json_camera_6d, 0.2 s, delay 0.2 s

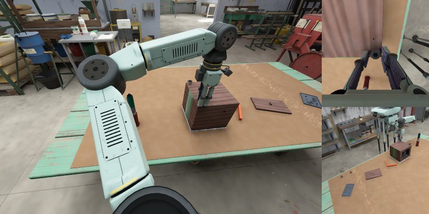R 180 -35 535, 0 73 68, 10 68 -73, 33. Base. Head -6 43. Camera 553, 0 -73 -68
{"arm": {"position": [0.180, -0.035, 0.535], "rotation": [0.995, -0.071, 0.076, 0.104, 0.677, -0.729], "gripper": 0.033}, "base": [0.000, 0.000, 0.000], "head": [-0.106, 0.749]}

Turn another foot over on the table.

{"arm": {"position": [0.180, -0.064, 0.509], "rotation": [0.995, -0.071, 0.076, 0.104, 0.677, -0.729], "gripper": 0.033}, "base": [0.000, 0.000, 0.000], "head": [-0.106, 0.749]}
